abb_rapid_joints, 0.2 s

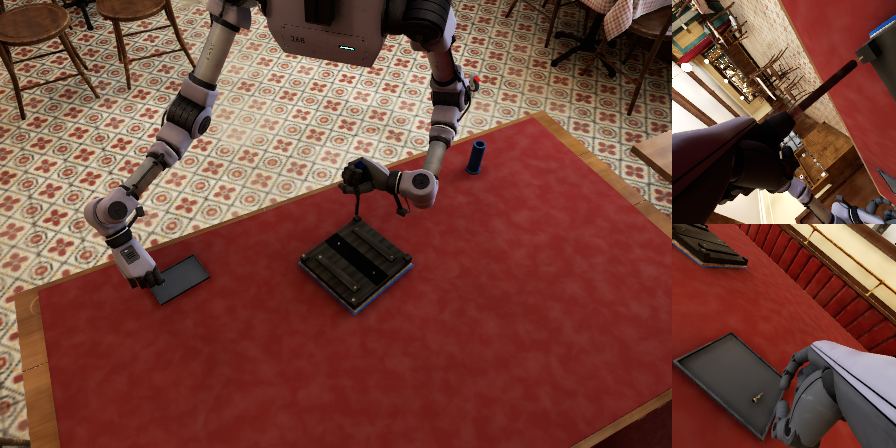R joints 30 17 52 51 -73 -79, 554 -334 41, 1 -1 -100, 49 87 0, 5, tips 15 32 108, 22 61 109, 5 44 74, -11 40 66, -27 38 59. L joints -31 14 101 -82 87 -25, 221 76 196, 58 -82 -3, 81 57 12, 0, tips 34 -64 103, 21 -39 66, 5 -38 66, -11 -33 62, -26 -31 59. Torso joints 546. Base. Camera 1147 357 1205, -61 -19 -77, -29 96 0
T_ROB_R: MoveAbsJ [29.9,16.5,52.3,50.7,-73.0,-78.6], vmax, fine, tool0;
T_ROB_R: g_MoveTo 4.9;
T_ROB_R: Set_thumb [15.3,32.2,108.2];
T_ROB_R: Set_index [22.1,60.5,109.5];
T_ROB_R: Set_middle [5.0,43.8,74.1];
T_ROB_R: Set_ring [-11.3,40.2,65.8];
T_ROB_R: Set_little [-27.1,37.7,59.3];
T_ROB_L: MoveAbsJ [-31.4,14.1,101.0,-82.1,87.1,-25.1], vmax, fine, tool0;
T_ROB_L: g_MoveTo 0.0;
T_ROB_L: Set_thumb [34.5,-64.3,103.0];
T_ROB_L: Set_index [21.4,-39.2,65.8];
T_ROB_L: Set_middle [5.0,-38.4,66.5];
T_ROB_L: Set_ring [-10.8,-33.1,62.2];
T_ROB_L: Set_little [-25.7,-31.2,58.9];
Set_torso [545.9];
Set_base [0.0,0.0,0.0];

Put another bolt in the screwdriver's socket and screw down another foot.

T_ROB_R: MoveAbsJ [29.9,16.5,52.2,50.7,-72.9,-78.6], vmax, fine, tool0;
T_ROB_R: Set_index [22.4,60.5,109.4];
T_ROB_R: Set_middle [5.0,43.8,73.5];
T_ROB_R: Set_ring [-11.5,40.1,65.0];
T_ROB_R: Set_little [-27.1,37.7,59.4];
T_ROB_L: MoveAbsJ [-31.1,14.1,100.6,-82.3,87.1,-25.0], vmax, fine, tool0;
T_ROB_L: Set_thumb [34.7,-65.3,101.9];
T_ROB_L: Set_index [19.3,-46.1,58.8];
T_ROB_L: Set_middle [8.0,-46.4,55.5];
T_ROB_L: Set_ring [-8.8,-41.3,54.4];
T_ROB_L: Set_little [-24.7,-41.2,47.9];
